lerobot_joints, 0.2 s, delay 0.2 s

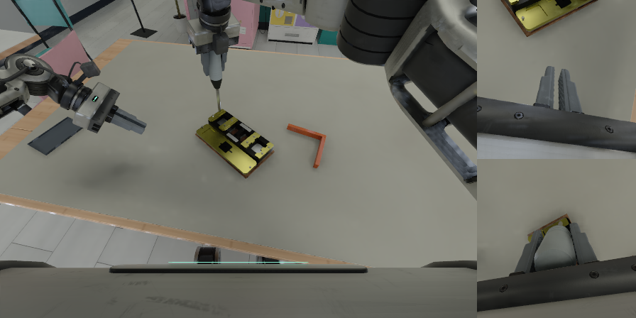R joints 99 -9 -102 40 -79 74 -161, 592 69 197, 22 13 -97, 49 -87 0, 37. L joints 53 67 -59 89 -59 75 -79, 439 270 117, 0 -71 -71, -100 0 1, 8. Torso joints 364. Base. Head 0 57. Camera 109 0 464, 55 0 -84, 0 -100 0
{"right_j1.pos": 99.2, "right_j2.pos": -8.6, "right_j3.pos": -102.0, "right_j4.pos": 40.3, "right_j5.pos": -78.6, "right_j6.pos": 74.0, "right_j7.pos": -161.0, "right_grip.pos": 34, "left_j1.pos": 53.5, "left_j2.pos": 67.0, "left_j3.pos": -59.3, "left_j4.pos": 88.9, "left_j5.pos": -59.3, "left_j6.pos": 74.6, "left_j7.pos": -79.1, "left_grip.pos": 7, "t1.pos": 364.4, "forward.pos": 0.0, "left.pos": 0.0, "turn_left.pos": 0.0, "pan.pos": 0.0, "tilt.pos": 57.0}

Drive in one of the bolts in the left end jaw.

{"right_j1.pos": 98.6, "right_j2.pos": -8.8, "right_j3.pos": -102.2, "right_j4.pos": 39.9, "right_j5.pos": -78.7, "right_j6.pos": 73.7, "right_j7.pos": -161.2, "right_grip.pos": 20, "left_j1.pos": 53.6, "left_j2.pos": 67.0, "left_j3.pos": -59.3, "left_j4.pos": 88.7, "left_j5.pos": -59.3, "left_j6.pos": 74.7, "left_j7.pos": -79.0, "left_grip.pos": 8, "t1.pos": 364.1, "forward.pos": -0.1, "left.pos": 0.0, "turn_left.pos": 0.0, "pan.pos": 0.0, "tilt.pos": 56.9}
